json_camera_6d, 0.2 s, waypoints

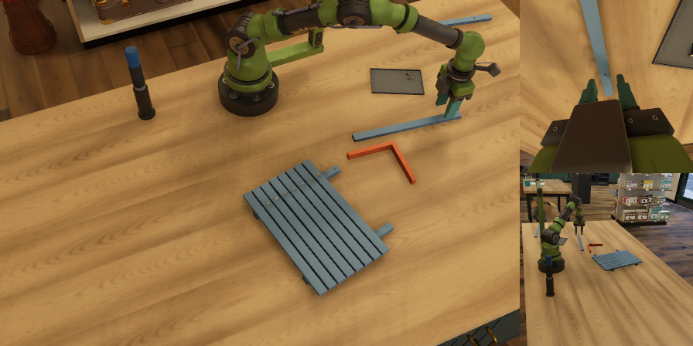R 496 -175 1493, 1 57 82, -27 -79 55, 38. Camera 1171, -1 -57 -82
{"arm": {"position": [0.496, -0.175, 1.493], "rotation": [-0.964, 0.223, -0.146, -0.266, -0.789, 0.554], "gripper": 0.038}}

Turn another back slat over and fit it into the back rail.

{"arm": {"position": [0.493, -0.174, 1.493], "rotation": [-0.964, 0.223, -0.146, -0.266, -0.789, 0.554], "gripper": 0.038}}
